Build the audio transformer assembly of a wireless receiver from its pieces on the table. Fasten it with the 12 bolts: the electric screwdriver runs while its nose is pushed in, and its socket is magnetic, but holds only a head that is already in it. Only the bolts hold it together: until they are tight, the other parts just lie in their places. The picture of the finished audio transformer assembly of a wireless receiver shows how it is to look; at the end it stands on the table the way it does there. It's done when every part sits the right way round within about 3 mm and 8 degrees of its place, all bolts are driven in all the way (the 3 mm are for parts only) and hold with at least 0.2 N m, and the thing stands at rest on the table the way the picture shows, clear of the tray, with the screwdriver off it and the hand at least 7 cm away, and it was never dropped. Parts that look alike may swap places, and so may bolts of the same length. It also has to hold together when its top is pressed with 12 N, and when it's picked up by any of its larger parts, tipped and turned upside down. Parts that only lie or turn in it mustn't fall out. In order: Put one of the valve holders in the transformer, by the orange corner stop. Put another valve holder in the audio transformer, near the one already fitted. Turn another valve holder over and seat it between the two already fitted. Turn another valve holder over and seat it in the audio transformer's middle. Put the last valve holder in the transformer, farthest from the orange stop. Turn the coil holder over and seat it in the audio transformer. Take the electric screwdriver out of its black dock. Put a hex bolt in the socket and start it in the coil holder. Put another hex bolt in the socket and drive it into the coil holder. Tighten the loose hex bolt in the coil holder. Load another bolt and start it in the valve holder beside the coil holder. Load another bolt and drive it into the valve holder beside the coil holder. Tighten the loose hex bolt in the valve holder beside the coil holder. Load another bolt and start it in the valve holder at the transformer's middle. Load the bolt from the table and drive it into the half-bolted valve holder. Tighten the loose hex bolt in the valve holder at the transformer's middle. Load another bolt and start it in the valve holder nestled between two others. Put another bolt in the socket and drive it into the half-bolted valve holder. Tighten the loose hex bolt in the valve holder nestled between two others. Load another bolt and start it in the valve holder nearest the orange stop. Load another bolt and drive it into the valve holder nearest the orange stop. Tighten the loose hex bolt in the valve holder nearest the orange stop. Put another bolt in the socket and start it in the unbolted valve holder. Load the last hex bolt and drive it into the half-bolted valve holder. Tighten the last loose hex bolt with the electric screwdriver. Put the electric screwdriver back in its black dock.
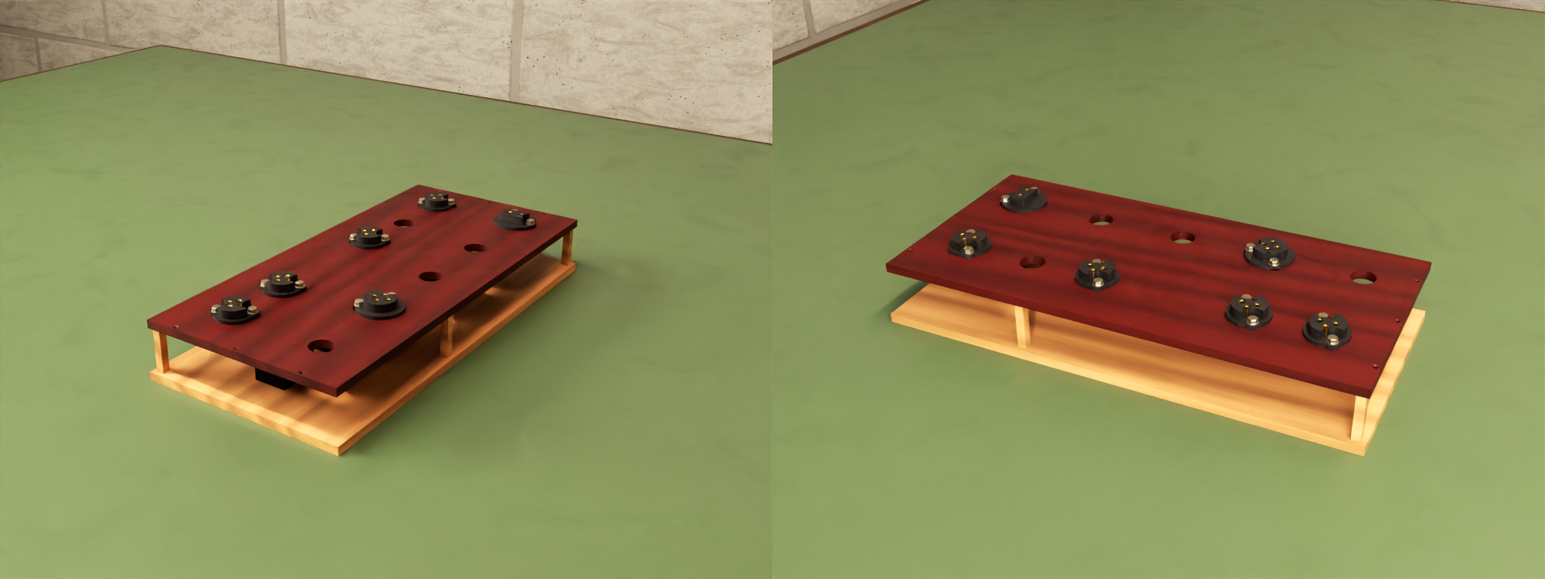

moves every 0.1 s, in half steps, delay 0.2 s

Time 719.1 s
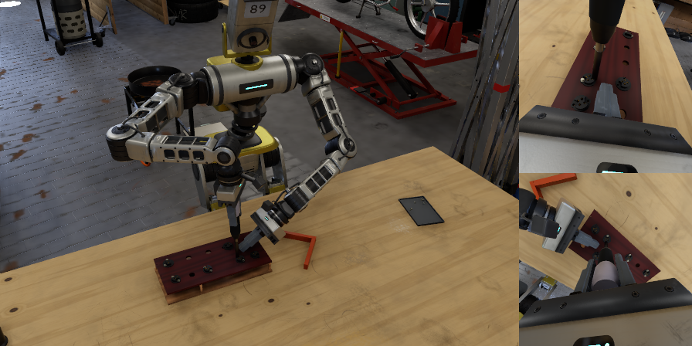C534 R481714515508600500478501403034e407664535 L483747522425553461454501589000e565709603

hold
hold
R496486506
hold
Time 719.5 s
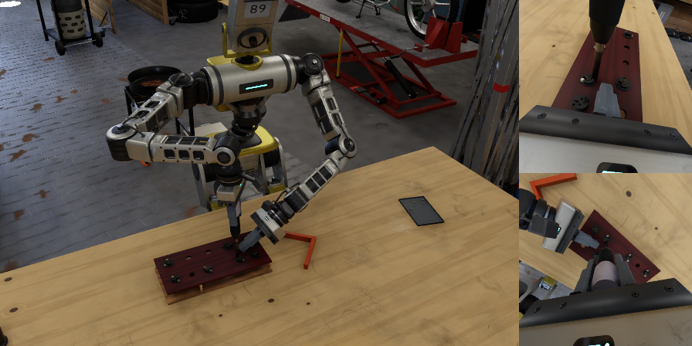C534 R481714515508600500478501403034e407664535 L483747522424553461454501589000e565709603

R494486505502500499500
hold
hold
hold
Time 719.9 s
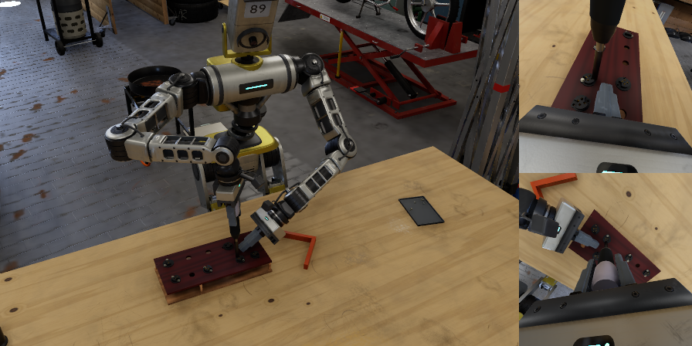C534 R480714515509600499478501403034e407664536 L483747522424553461454501589000e565709603

hold
hold
hold
hold
